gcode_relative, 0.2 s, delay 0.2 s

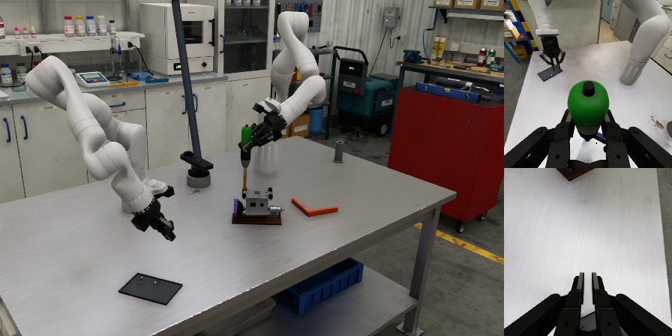R 474 -428 114, 0 53 -84, 98 15 10, 11. L 391 -65 300, -21 -80 -56, -97 25 0, 34. Camera 1560 -1043 804, -71 61 -36, 64 77 4

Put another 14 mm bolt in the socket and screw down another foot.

T1 G91 G1 X2.0 Y-26.9 Z-5.3 A-7.9 B-0.5 C1.6 S11.0
T2 G91 G1 X0.0 Y0.1 Z0.0 A0.0 B0.0 C0.0 S0.4
